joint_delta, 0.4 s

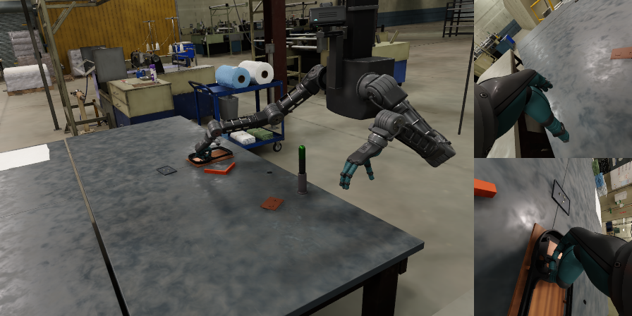R joints 43 23 -21 50 0 -66 7, 675 -476 29, -24 -44 -87, 96 -21 -16, 1, tips 18 35 107, 19 56 108, 7 45 63, -10 43 56. L joints -27 40 53 126 63 -87 -7, 354 529 226, 0 0 -100, -100 0 0, 96, tips 15 12 123, 21 -106 124, 4 -106 125, -13 -107 122. Torso joints 343. Base. Camera 1066 1469 772, -27 -89 -36, -95 32 -8

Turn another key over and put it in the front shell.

R507492497473486513519499t501505498i501495497m500500500r500500500 B500500500
